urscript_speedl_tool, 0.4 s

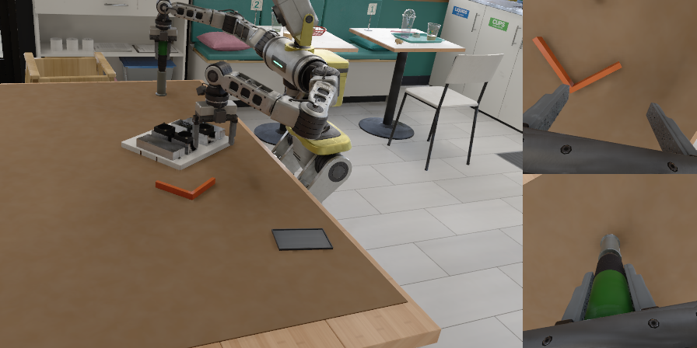R -351 648 2349, 0 100 1, 98 0 22, 37. L -72 665 1535, 0 100 0, 92 0 39, 100. Base. Camera 818, 5 44 90, 99 -11 0

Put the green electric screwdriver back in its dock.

speedl(in_tool([0.000, -0.001, 0.004, 0.01, 0.01, 0.00]), a=5) # right
rq_move(116) # right
speedl(in_tool([0.000, 0.000, 0.000, 0.00, 0.00, 0.00]), a=5) # left
rq_move(24) # left
set_base([0.000, 0.000, 0.000])
